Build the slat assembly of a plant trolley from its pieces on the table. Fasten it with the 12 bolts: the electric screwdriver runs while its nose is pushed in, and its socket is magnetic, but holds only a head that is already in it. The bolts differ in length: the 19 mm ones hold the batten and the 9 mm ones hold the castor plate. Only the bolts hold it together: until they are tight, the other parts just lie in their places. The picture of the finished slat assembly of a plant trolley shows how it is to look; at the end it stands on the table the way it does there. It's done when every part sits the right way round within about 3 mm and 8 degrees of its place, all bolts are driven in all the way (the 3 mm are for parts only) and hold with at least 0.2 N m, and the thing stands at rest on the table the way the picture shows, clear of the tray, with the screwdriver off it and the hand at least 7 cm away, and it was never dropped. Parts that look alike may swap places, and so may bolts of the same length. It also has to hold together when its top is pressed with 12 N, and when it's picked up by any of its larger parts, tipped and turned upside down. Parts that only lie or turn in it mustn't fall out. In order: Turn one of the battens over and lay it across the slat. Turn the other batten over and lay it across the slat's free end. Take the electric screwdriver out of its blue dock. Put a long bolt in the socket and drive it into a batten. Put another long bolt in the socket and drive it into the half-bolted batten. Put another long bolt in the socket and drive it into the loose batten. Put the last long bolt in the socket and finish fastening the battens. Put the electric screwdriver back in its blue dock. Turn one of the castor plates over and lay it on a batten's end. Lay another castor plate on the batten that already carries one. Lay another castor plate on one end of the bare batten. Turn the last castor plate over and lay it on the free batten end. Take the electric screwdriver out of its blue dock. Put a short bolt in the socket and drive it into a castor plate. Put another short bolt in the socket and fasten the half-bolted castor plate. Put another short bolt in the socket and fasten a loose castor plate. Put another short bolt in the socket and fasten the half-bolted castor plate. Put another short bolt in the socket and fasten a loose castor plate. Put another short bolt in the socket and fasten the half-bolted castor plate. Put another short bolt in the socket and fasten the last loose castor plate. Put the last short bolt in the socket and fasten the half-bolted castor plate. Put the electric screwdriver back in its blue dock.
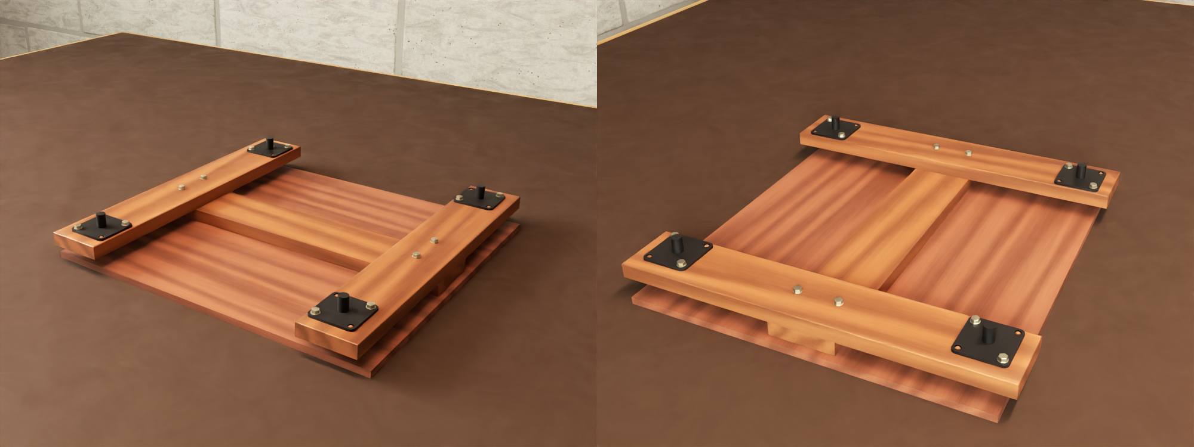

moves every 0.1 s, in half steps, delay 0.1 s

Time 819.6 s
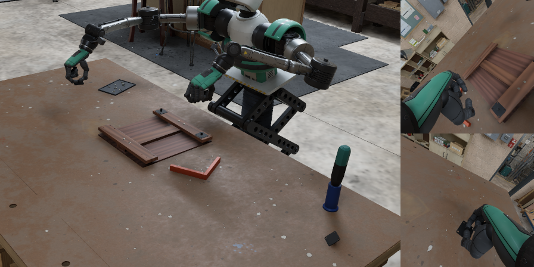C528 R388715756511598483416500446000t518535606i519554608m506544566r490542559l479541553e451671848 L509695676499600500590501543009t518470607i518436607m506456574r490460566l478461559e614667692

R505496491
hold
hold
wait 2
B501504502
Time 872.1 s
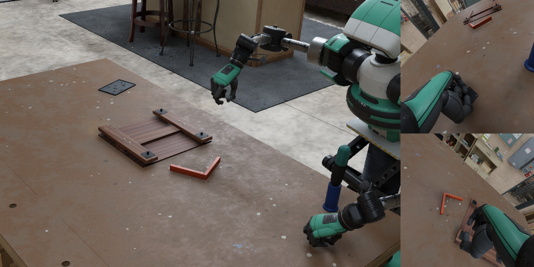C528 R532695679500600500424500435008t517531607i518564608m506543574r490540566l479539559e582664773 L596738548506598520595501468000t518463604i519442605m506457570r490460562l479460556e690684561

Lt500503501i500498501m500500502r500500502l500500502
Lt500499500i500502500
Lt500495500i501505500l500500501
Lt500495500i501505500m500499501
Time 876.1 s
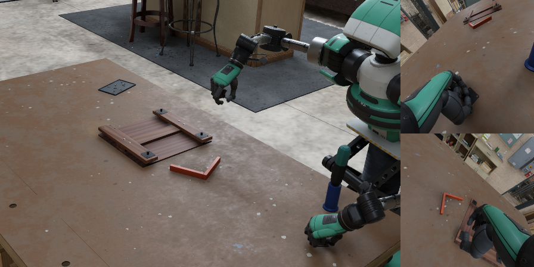C528 R531695679500600500424500435008t517531607i518564608m506543574r490540566l479539559e582664773 L596738548506598520595501468000t517465606i519446608m507456567r490458559l479460554e690684561

L499454502
L494442499500490500500e509474493
L489442496500476500500t501497498
L488452493500460500500
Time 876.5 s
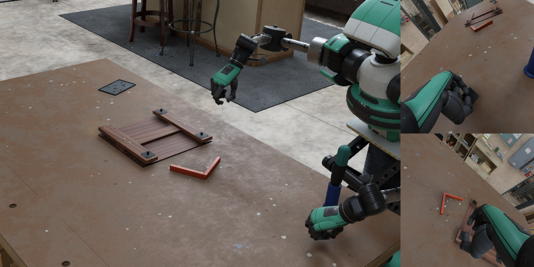C528 R531695679500600500424500435008t517531607i518564608m506543574r490540566l479539559e582664773 L595732548506598520595501468000t518464607i519446608m507456567r490458559l479460554e691681560

L491464492500450500500
L491474492500446500500
L487478490502444501500
L485478491502444501500
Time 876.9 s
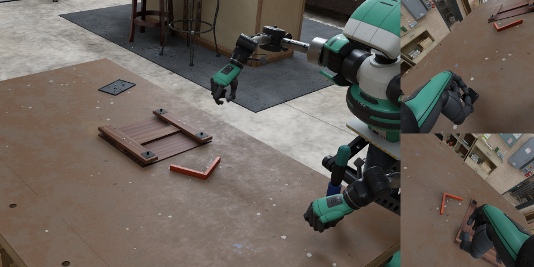C528 R532695679500600500424500435008t517531607i518564608m506543574r490540566l479539559e582664773 L592723546499598521600501503000t518464606i519446608m507456567r490458559l479460554e697677560

L484478492500444500500
L484476495500444500500
L487476495500444500500
L488476493500444500500
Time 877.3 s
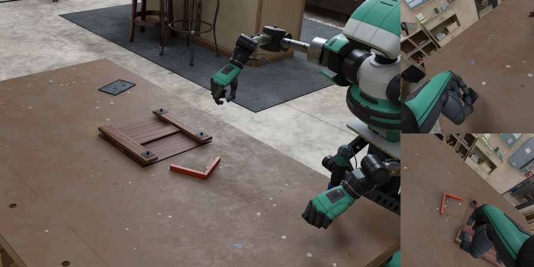C528 R531695679500600500424500435008t517531607i518564608m506543574r490540566l479539559e582664773 L589718544490598519591501542000t518464606i519446608m507456567r490458559l479460554e699675560

L488476493500444500500
L486474492500444500500
L483474490500444500500
L483476490500444500500e453500500
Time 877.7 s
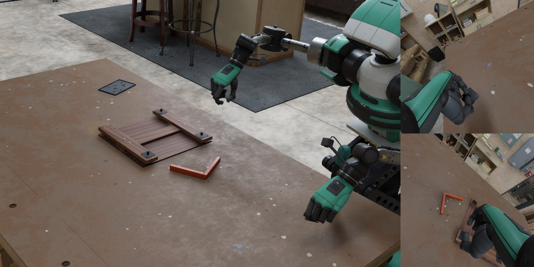C528 R531695679500600500424500435008t517531607i518564608m506543574r490540566l479539559e582664773 L586713542483598514567501574000t518464606i519446608m507456567r490458559l479460554e696675559

L484480492500444500500
L484480492500444500500
L484482492501444498500
L484480492501444498500
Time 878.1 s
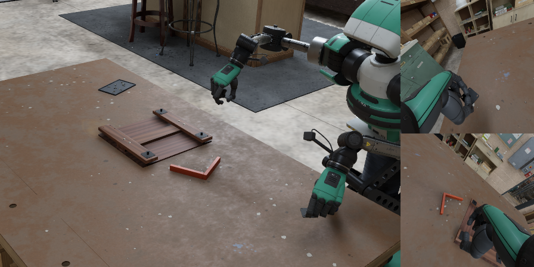C528 R532695679500600500424500435008t517531607i518564608m506543574r490540566l479539559e582664773 L582709540478597507532501595000t518464606i519446608m507456567r490458559l479460554e686676559

L483478494501444498500
L483478494499446497500
L485480493499448497500
L490486494500458500500e446488516
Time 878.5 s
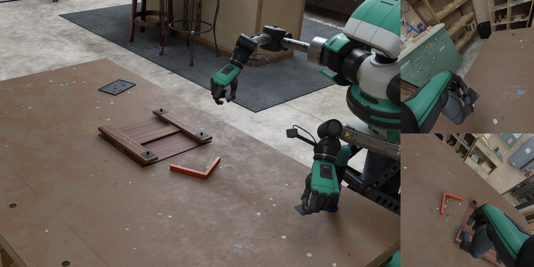C528 R531695679500600500424500435008t517531607i518564608m506543574r490540566l479539559e582664773 L579705538477597500497500600000t518464606i519446608m507456567r490458559l479460554e671676562

L492490498500470500500
L497494498500484500500
hold
L500500500
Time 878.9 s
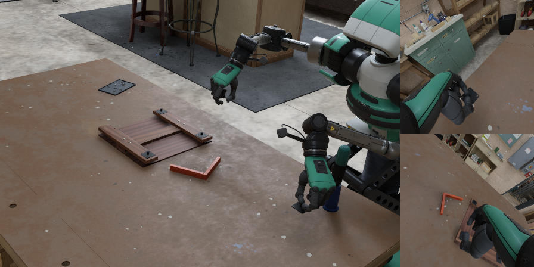C528 R531695679500600500424500435008t517531607i518564608m506543574r490540566l479539559e582664773 L577702537478597493469499595000t518464606i519446608m507456567r490458559l479460554e663674565

hold
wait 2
Lt500497499 B501497500
B502493500
B503487500
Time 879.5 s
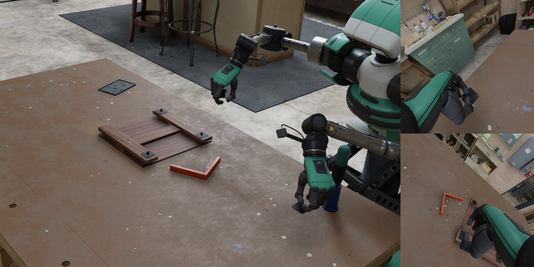C528 R531695680500600500424500435008t517531607i518564608m506543574r490540566l479539559e582664773 L577702537478597494469499595000t518464606i519446608m507456567r490458559l479460554e662675565

B505481500
B507475500
B508470500
B509465500
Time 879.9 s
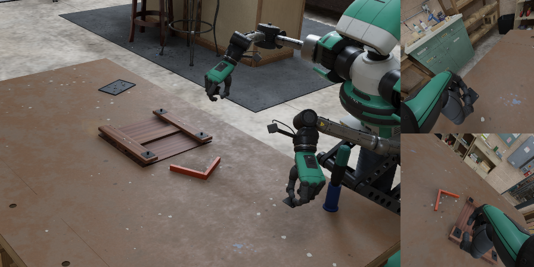C528 R525695687500600500424500435008t517531607i518564608m506543574r490540566l479539559e576664779 L570702544478597494469499595000t518464606i519446608m507456567r490458559l479460554e657675571

B510461501
B511456501
B513451500
B514447500
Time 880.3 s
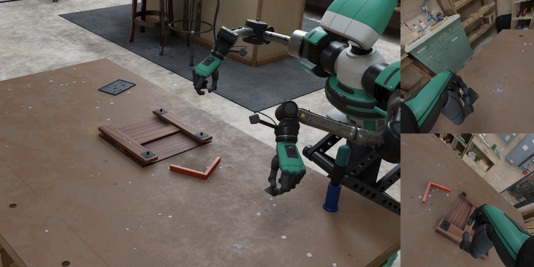C528 R514695700500600500424500434008t517531607i518564608m506543574r490540566l479539559e565664792 L559702557478597494469499595000t518464606i519446608m507456567r490458559l479460554e647675584

B515443500
B516439500
B517436500
B517434501
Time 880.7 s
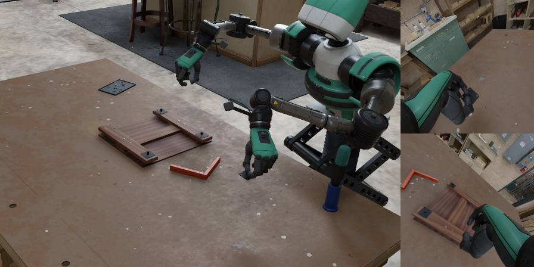C528 R497695719500600500424500434008t517531607i518564608m506543574r490540566l479539559e549664810 L542702576478597494469499595000t518464606i519446608m507456567r490458559l479460554e630675602

B518431501
B519429500
B519428500
B519427500
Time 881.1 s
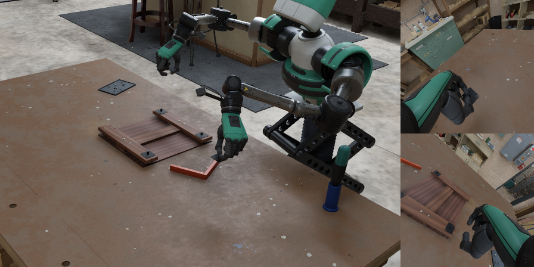C528 R477695742500600500425500434008t517531607i518564608m506543574r490540566l479539559e530664832 L523702599478597494469499595000t518464606i519446608m507456567r490458559l479460554e611675625

B519426501
B519425501
B519426500
B519427500
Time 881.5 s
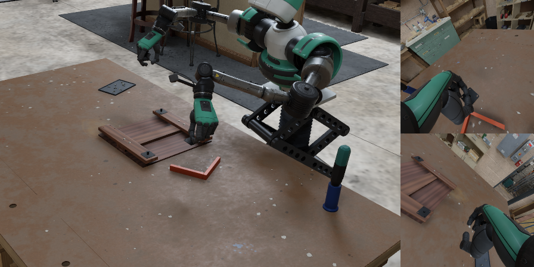C528 R459695763500600500425500434008t517531607i518564608m506543574r490540566l479539559e509664857 L505702620478597493469499595000t518464606i519446608m507456567r490458559l479460554e590675649

B519428500
B519429501
B518431500
B518433500
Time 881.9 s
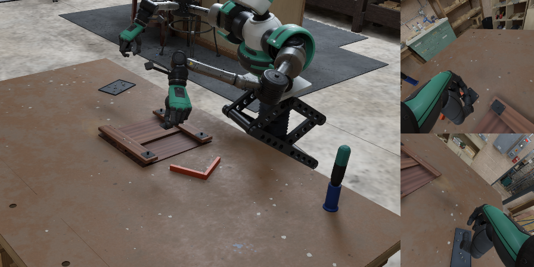C528 R438695787500600500425500434008t517531607i518564608m506543574r490540566l479539559e488664880 L484702644478597493469499595000t518464606i519446608m507456567r490458559l479460554e570675673

B517436500
B516439501
B515442500
B514446500
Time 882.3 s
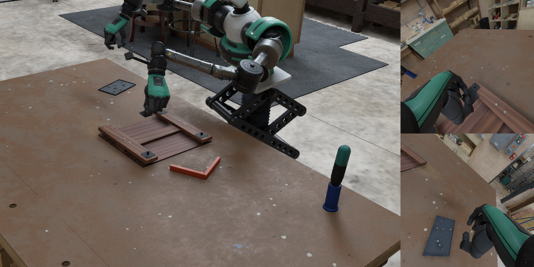C528 R419695808500600500425500434008t517531607i518564608m506543574r490540566l479539559e469664902 L465702665478597493469500595000t518464606i519446608m507456567r490458559l479460554e551675694

B513451500
B512455501
B511460500
B509465500
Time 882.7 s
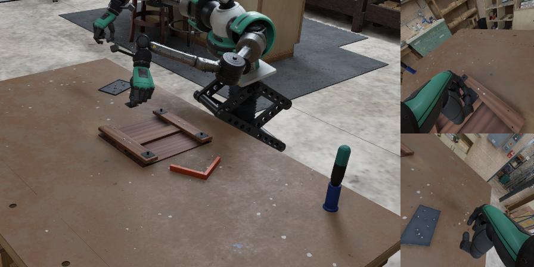C528 R403695826500600500425500434008t517531607i518564608m506543574r490540566l479539559e455664918 L450702684478597493469500595000t518464606i519446608m507456567r490458559l479460554e537675711

B508470500
B506474501
B505480500
B503486500
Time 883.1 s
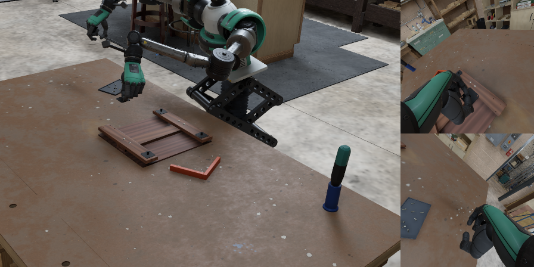C528 R395695835500600500425500434008t517531607i518564608m506543574r490540566l479539559e446664928 L442702693478597493468500595000t518464606i519446608m507456567r490458559l479460554e528675721

B502492500
hold
hold
hold
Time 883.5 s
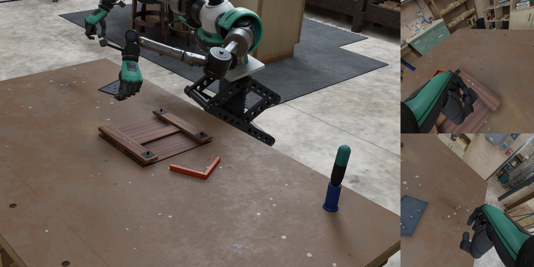C528 R393695838500600500425500434008t517531607i518564608m506543574r490540566l479539559e443664931 L440702695478597493469500595000t518464606i519446608m507456567r490458559l479460554e525675724

hold
hold
hold
hold
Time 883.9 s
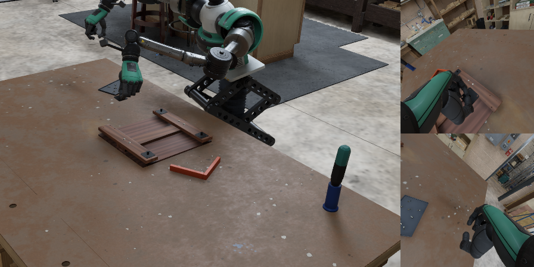C528 R394695838500600500425500434008t517531607i518564608m506543574r490540566l479539559e443664931 L440702695478597493469499595000t518464606i519446608m507456567r490458559l479460554e525675724

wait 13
L499510502t501497499
L498530503
L498552503
L498568503500502500500
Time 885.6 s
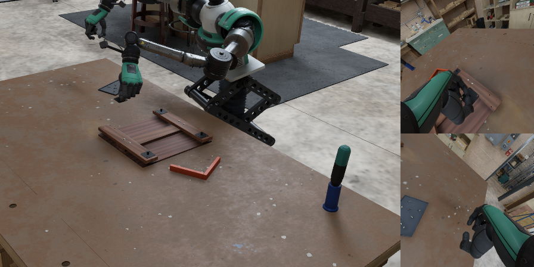C528 R394695838500600500425500434008t517531607i518564608m506543574r490540566l479539559e443664931 L440704695478597493469499595000t518464606i519446608m507456567r490458559l479460554e526676724

L498570503
L498564503
L500552504
L501540503
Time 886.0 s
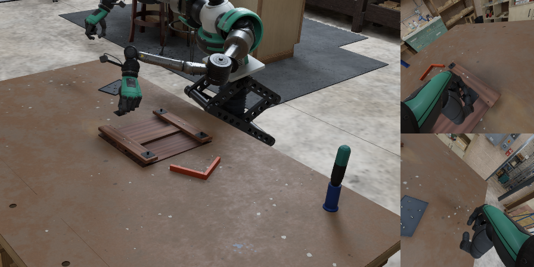C528 R394695837500600500425500434008t517531607i518564608m506543574r490540566l479539559e443664931 L439717696478597494469499595000t519464606i519446608m507456567r490458559l479460554e527681725

L502524501
L502512501
hold
hold
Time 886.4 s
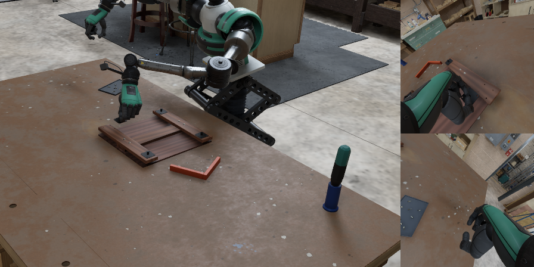C528 R394695837500600500425500434008t517531607i518564608m506543574r490540566l479539559e443664931 L439725696478597494469499595000t519464606i519446608m507456567r490458559l479460554e527684725

hold
Lt500497499
hold
hold
hold
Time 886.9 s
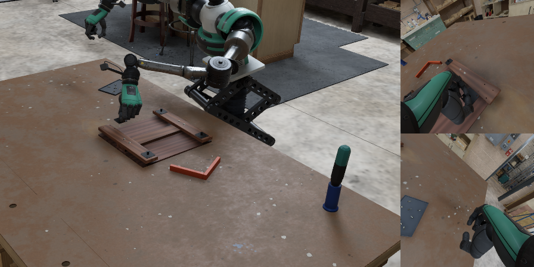C528 R394695838500600500425500434008t517531607i518564608m506543574r490540566l479539559e443664931 L439725696478597494469499595000t518464606i519446608m507456567r490458559l479460554e527684725

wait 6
L497500498
L482502491498502499500e483492506
L466506487495504497500
L457508486494504499500
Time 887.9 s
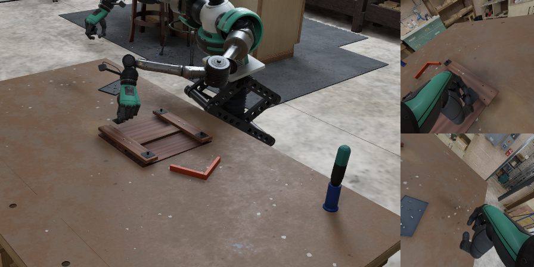C528 R394695837500600500425500434008t517531607i518564608m506543574r490540566l479539559e443664931 L437725695479597493470500596000t518464606i519446608m507456567r490458559l479460554e526683726

L459512487494502499500
L471516490496502500500
L485518493
L496514495
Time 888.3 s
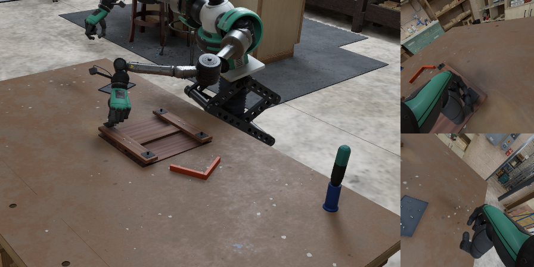C528 R393695838500600500425500434008t517531607i518564608m506543574r490540566l479539559e443663931 L429729693480598490472504596000t518464606i519446608m507456567r490458559l479460554e517683730

L499506497
L501504498
hold
L499500497
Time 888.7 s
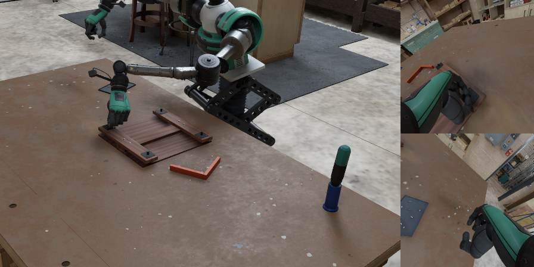C528 R394695838500600500425500434008t517531607i518564608m506543574r490540566l479539559e443663931 L429730692480597490472504596000t518464606i519446608m507456567r490458559l479460554e517684731

L499500497
L501500498
hold
L503500502
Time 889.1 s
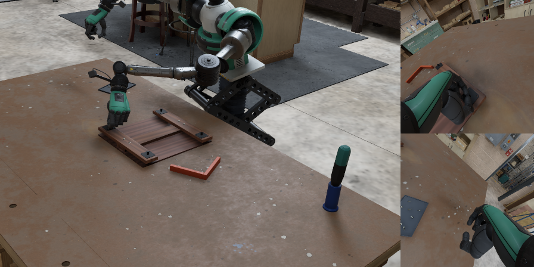C528 R394695838500600500425500434008t517531607i518564608m506543574r490540566l479539559e443663931 L429731691480597490472504596000t518464606i519446608m507456567r490458559l479460554e517684731

hold
L501500503
L499500502
L497502501
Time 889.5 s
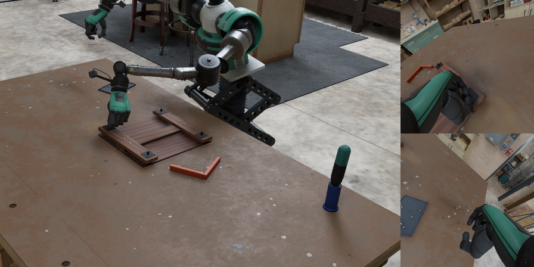C528 R394695838500600500425500434008t517531607i518564608m506543574r490540566l479539559e443663931 L429731692480597490472504596000t518464606i519446608m507456567r490458559l479460554e517684730

hold
hold
hold
L500498500t500500499i500500499m500500502r500501502l500500501
L500496500t500504501i499494500m500500505r500500502l500500503
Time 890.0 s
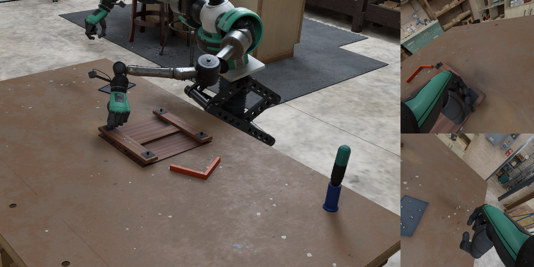C528 R394695837500600500425500434008t517531607i518564608m506543574r490540566l479539559e443663931 L429731692480597490472504596000t518464606i519446608m506456567r490458559l479460554e517684731

Lt499506501i498490500m500500506r500501506l500501505
Lm500500506
Lt499502500r500501504l500501503
Lt500501499
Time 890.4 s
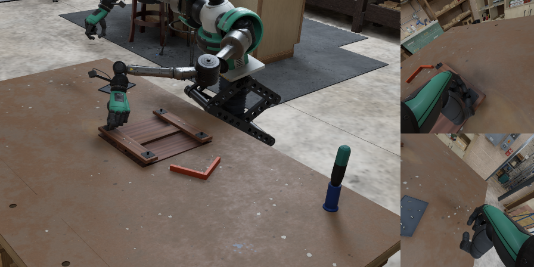C528 R394695838500600500425500434008t517531607i518564608m506543574r490540566l479539560e443663931 L429731692480597490472504596008t517469607i518437608m507456574r490459565l479461559e517684731

hold
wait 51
L500482500
L500460500
L504442500495506492500
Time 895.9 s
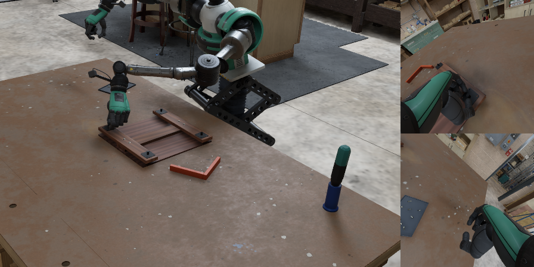C528 R394695837500600500425500434008t517531607i518564608m506543574r490540566l479539560e443663931 L429730692480597490472504596009t517470606i518436608m506456575r490460566l479461560e517684731

L511440502492512481500
L512448503487520471500e493468496
L511462504483528462500
L513472505482532456500
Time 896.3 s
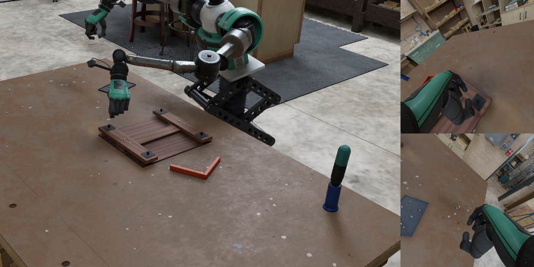C528 R394695838500600500425500434008t517531607i518564608m506543574r490540566l479539560e443663931 L431718692490599486481512597009t517470606i518436608m507456575r490460566l479461560e516679730

L515478507482532456500
L517480506482530456500
L517480506482530456500
L517480506482532456500
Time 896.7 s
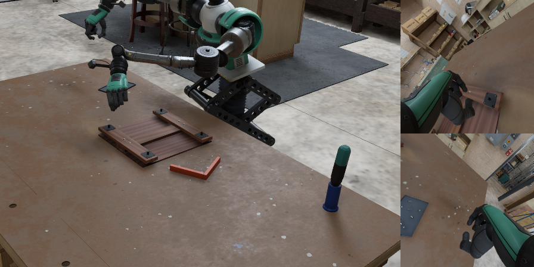C528 R394695838500600500425500434008t517531607i518564608m506543574r490540566l479539560e443664931 L434714693513596474506525597009t517470606i518436608m506456575r490460566l479461560e515675729

L517478506482532456500
L519480507482530456500
L517480506482530456500
L517482506483532455500e513478489
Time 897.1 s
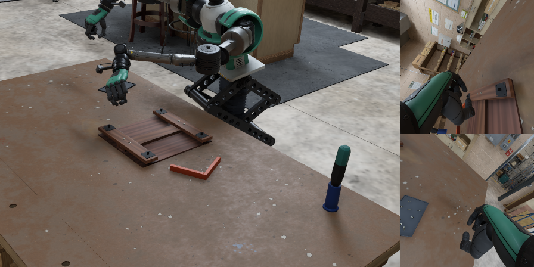C528 R394695837500600500425500434008t517531607i518564608m506543574r490540566l479539560e443664931 L439708693537581454541531586009t517470606i518436608m506456575r490460566l479461560e517672728

L517482506482532456500
L517482506482530456500
L517480506482530456500
L520480505482532456500
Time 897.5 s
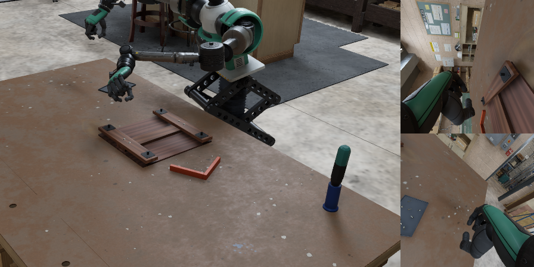C528 R394695838500600500425500434008t517531607i518564608m506543574r490540566l479539560e443664931 L443704694547560435568523570009t517470606i518436608m506456575r490460566l479461560e520668726

L524482507482532456500
L525482505482530456500
L523482504482530456500
L522484502484530457500
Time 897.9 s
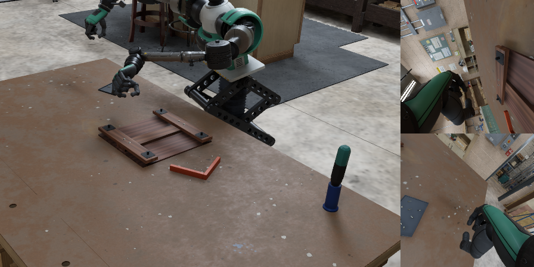C528 R394695838500600500425500434008t517531607i518564608m506543574r490540566l479539560e443664931 L448699694545534417587506549009t517470606i518436608m506456575r490460566l479461560e527665723

L522486502485530458500e540480487
L521488501486524466500
L514488499489516475500
L507492500495510485500
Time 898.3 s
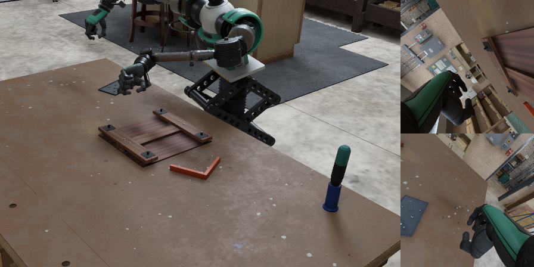C528 R394695838500600500425500434008t517531607i518564608m506543574r490540566l479539560e443664931 L452695695533512406594484531009t517470606i518436608m506456575r490460566l479461560e535662720

hold
L502500501
hold
hold
hold
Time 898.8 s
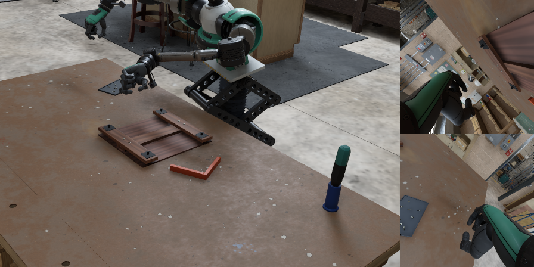C528 R394695838500600500425500434008t517531607i518564608m506543574r490540566l479539560e443664931 L452694694529508405594479527009t517470606i518436608m507456575r490460566l479461560e537661720

B499502501
B497506502
B495512503
B493518505
B490523507
